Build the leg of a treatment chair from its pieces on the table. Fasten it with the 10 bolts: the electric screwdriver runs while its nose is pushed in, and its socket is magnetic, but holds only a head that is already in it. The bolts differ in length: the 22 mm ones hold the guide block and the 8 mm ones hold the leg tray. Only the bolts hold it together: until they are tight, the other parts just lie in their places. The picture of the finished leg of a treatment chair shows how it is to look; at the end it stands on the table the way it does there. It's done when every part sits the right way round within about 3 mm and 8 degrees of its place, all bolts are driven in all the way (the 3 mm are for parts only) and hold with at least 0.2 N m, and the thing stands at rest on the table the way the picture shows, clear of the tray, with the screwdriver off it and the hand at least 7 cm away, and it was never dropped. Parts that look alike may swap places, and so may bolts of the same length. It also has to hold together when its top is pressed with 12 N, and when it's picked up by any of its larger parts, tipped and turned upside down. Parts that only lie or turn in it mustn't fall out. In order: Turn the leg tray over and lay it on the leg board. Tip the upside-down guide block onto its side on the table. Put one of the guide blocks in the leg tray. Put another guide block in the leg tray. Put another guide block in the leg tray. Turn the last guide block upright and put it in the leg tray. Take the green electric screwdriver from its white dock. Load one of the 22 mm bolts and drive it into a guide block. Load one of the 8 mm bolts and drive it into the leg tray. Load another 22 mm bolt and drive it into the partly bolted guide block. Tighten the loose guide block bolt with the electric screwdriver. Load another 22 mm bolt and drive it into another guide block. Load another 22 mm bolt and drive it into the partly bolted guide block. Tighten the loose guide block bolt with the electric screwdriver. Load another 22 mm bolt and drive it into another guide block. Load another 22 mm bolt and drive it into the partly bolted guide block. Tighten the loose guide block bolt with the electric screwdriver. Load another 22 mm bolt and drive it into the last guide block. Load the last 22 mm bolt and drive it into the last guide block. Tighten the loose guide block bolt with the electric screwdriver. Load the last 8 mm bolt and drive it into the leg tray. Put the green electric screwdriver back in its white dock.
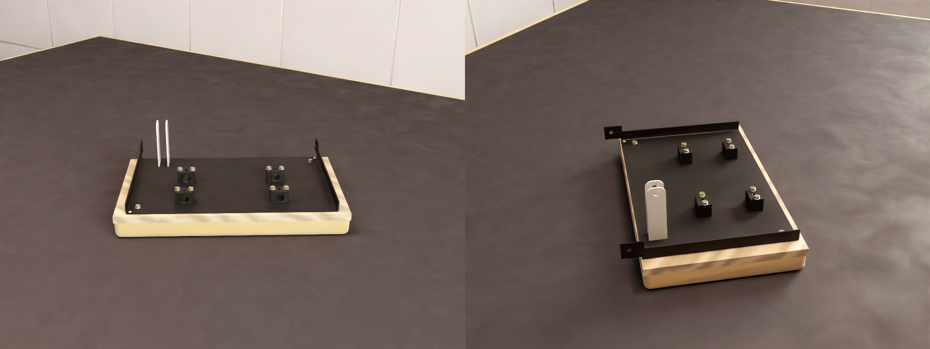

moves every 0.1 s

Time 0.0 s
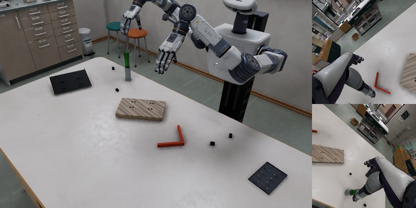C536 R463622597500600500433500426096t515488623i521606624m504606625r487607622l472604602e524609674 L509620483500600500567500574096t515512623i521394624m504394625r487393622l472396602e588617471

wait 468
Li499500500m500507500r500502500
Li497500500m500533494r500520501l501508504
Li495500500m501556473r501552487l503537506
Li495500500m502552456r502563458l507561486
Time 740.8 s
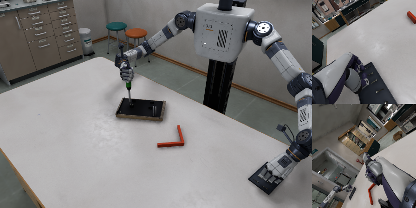C536 R473649518584498446446496416000t554600578i523534562m505531567r489534572l472543576e480667638 L610707406486597520582500557001t517465607i519442608m507457574r490460566l479461559e665647483

hold
Re514518489
hold
hold
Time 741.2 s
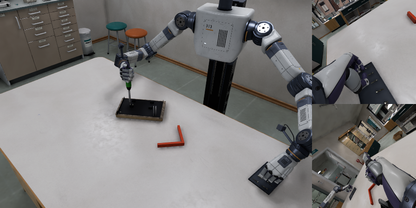C536 R473649519584497446446496416000t554600578i523534562m505531567r489534572l472543576e484672635 L610707406486597520582500557001t517465607i519442608m507457574r490460566l479461559e665647483

hold
hold
hold
hold
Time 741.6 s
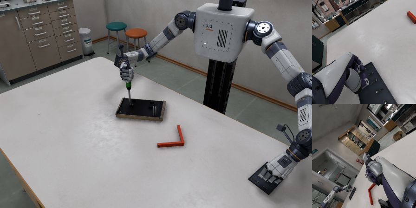C536 R473649519584498446446496416000t554600578i523534562m505531567r489534572l472543576e484672635 L610707406486597520582500557001t517465607i519442608m507457574r490460566l479461559e665647483

hold
hold
hold
hold
R500500500
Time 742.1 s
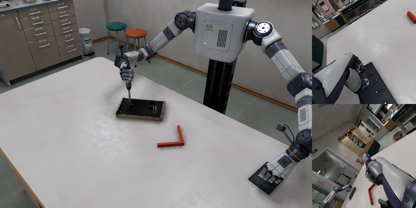C536 R473649518584498446446496416000t554600578i523534562m505531567r489534572l472543576e484672635 L610707406486597520582500557001t517465607i519442608m507457574r490460566l479461559e665647483

hold
R501500500
R501500500
R500501501
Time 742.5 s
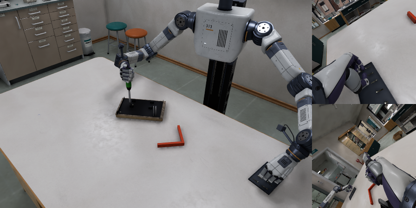C536 R473649518584498446446496416000t554600578i523534562m505531567r489534572l472543576e484672635 L610707406486597520582500557001t517465607i519442608m507457574r490460566l479461559e665647483

hold
R500501500
R500500499
hold
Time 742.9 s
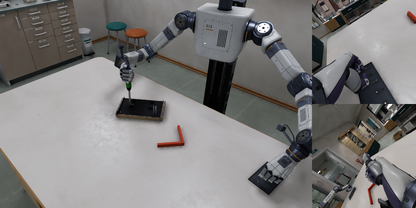C536 R473650518584498446446496416000t554600578i523534562m505531567r489534572l472543576e484672635 L610707406486597520582500557001t517465607i519442608m507457574r490460566l479461559e665647483

hold
hold
hold
Re509510493
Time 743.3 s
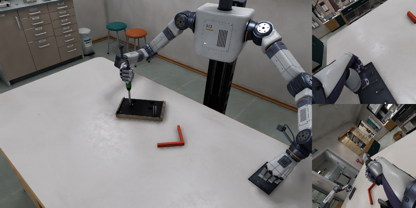C536 R473650518584498446446496416000t554600578i523534562m505531567r489534572l472543576e484672635 L610707406486597520582500557001t517465607i519442608m507457574r490460566l479461559e665647483

hold
hold
hold
hold
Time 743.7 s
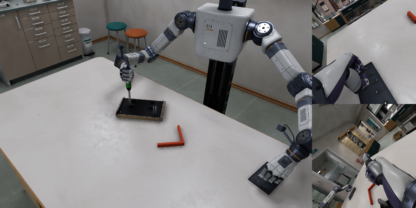C536 R473650518584498446446496416000t554600578i523534562m505531567r489534572l472543576e487675633 L610707406486597520582500557001t517465607i519442608m507457574r490460566l479461559e665647483

hold
hold
hold
hold
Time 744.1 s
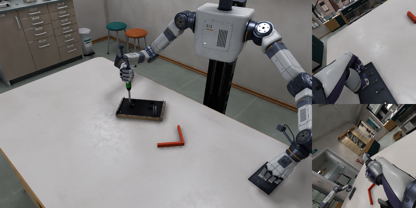C536 R473650518584498446446496416000t554600578i523534562m505531567r489534572l472543576e487675633 L610707406486597520582500557001t517465607i519442608m507457574r490460566l479461559e665647483

hold
hold
R500502500
R500504500
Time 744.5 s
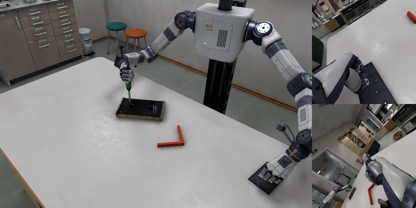C536 R473650518584498446446496416000t554600578i523534562m505531567r489534572l472543576e487675633 L610707406486597520582500557001t517465607i519442608m507457574r490460566l479461559e665647483

R500505499
R500505499
hold
R501501500
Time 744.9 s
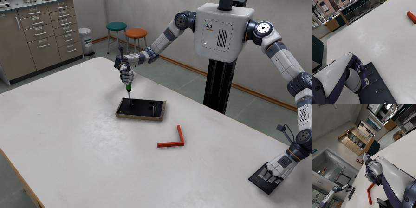C536 R473652518584498446446496416000t554600578i523534562m505531567r489534572l472543576e487676632 L610707406486597520582500557001t517465607i519442608m507457574r490460566l479461559e665647483

hold
hold
hold
hold
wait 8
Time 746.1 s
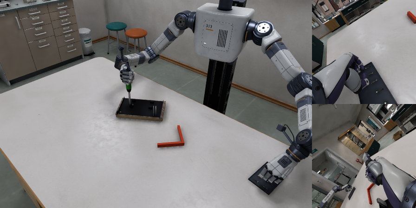C536 R473652518584498446446496416000t554600578i523534562m505531567r489534572l472543576e488676632 L610707406486597520582500557001t517465607i519442608m507457574r490460566l479461559e665647483

hold
hold
hold
R500500500501500500500
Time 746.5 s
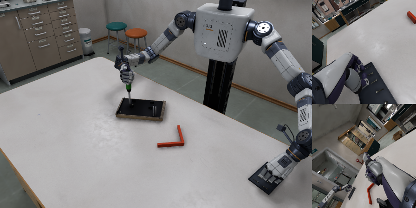C536 R473652518584498446446496416000t554600578i523534562m505531567r489534572l472543576e488676632 L610707406486597520582500557001t517465607i519442608m507457574r490460566l479461559e665647483

R500500499
hold
hold
R501500501
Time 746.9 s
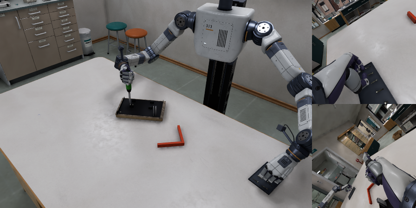C536 R473652518584498446446497416000t554600578i523534562m505531567r489534572l472543576e487675632 L610707406486597520582500557001t517465607i519442608m507457574r490460566l479461559e665647483

hold
R500500502
R499500501
R498500500
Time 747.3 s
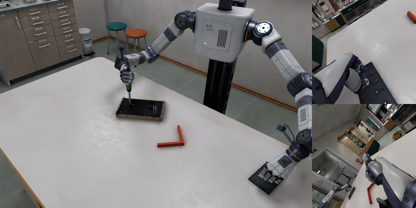C536 R473652518584498446446497416000t554600578i523534562m505531567r489534572l472543576e487675632 L610707406486597520582500557001t517465607i519442608m507457574r490460566l479461559e665647483

R499501499
R500500498
hold
R501500499
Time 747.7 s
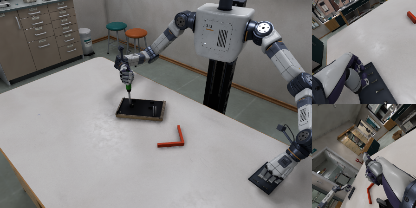C536 R473652518584498446446497416000t554600578i523534562m505531567r489534572l472543576e487675632 L610707406486597520582500557001t517465607i519442608m507457574r490460566l479461559e665647483

R501500500
R501500501
hold
R500499501
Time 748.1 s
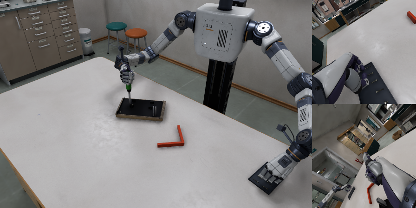C536 R473653518584498446446497416000t554600578i523534562m505531567r489534572l472543576e487675632 L610707406486597520582500557001t517465607i519442608m507457574r490460566l479461559e665647483

hold
hold
hold
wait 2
Re517517484
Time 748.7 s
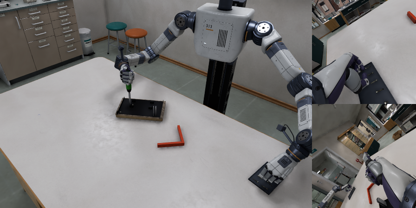C536 R473652518584498446446497416000t554600578i523534562m505531567r489534572l472543576e487675632 L610707406486597520582500557001t517465607i519442608m507457574r490460566l479461559e665647483

hold
R500500499 L501500500
hold
hold
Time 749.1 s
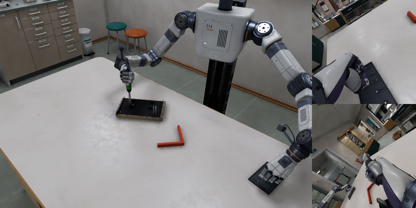C536 R473652518584498446446497416000t554600578i523534562m505531567r489534572l472543576e492680628 L610707406486597520582500557001t517465607i519442608m507457574r490460566l479461559e665647483

Ri499501499
hold
hold
hold
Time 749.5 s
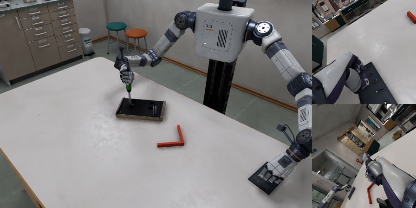C536 R473652518584498446446497416000t554600578i522534562m505531567r489534572l472543576e492680628 L610707406486597520582500557001t517465607i519442608m507457574r490460566l479461559e665647483

hold
hold
hold
R500499499
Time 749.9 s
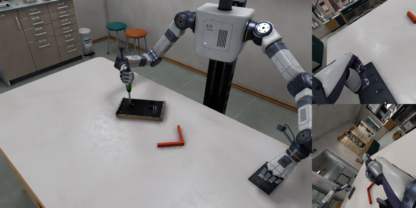C536 R473652518584498446446497416000t554600578i522534562m505531567r489534572l472543576e492680628 L610707406486597520582500557001t517465607i519442608m507457574r490460566l479461559e665647483

hold
R500500499
R501500500
R501500501
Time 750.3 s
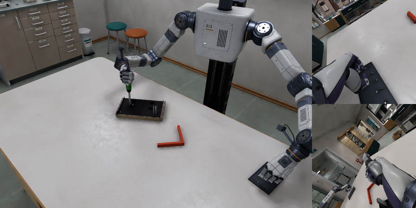C536 R473653517584498446446497416000t554600578i522534562m505531567r489534572l472543576e492680628 L610707406486597520582500557001t517465607i519442608m507457574r490460566l479461559e665647483

hold
R500500501
R499500501
R498500500
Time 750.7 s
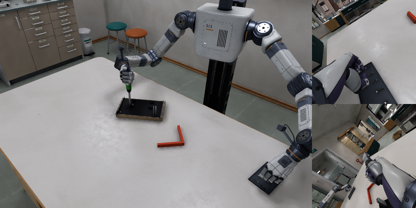C536 R473653518584498446446497416000t554600578i522534562m505531567r489534572l472543576e492680628 L610707406486597520582500557001t517465607i519442608m507457574r490460566l479461559e665647483

R499501499
R500500498
R501500499
R501500500
